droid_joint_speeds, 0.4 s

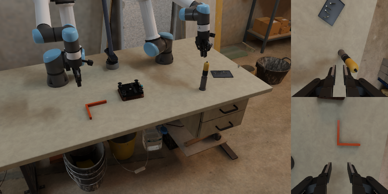R joints -6 -15 125 110 90 -96, 431 -327 961, 0 0 -100, 100 0 0, 40. L joints -28 -17 124 117 88 73, 474 479 1001, 17 6 -98, 97 19 18, 18. Camera 1672 -469 1715, -74 33 -59, 40 91 1

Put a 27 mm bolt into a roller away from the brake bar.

[0.00, 0.00, 0.00, 0.00, 0.00, 0.00, 0.53, -0.63, -0.08, 0.57, 0.90, -0.28, 0.70, 0.79]
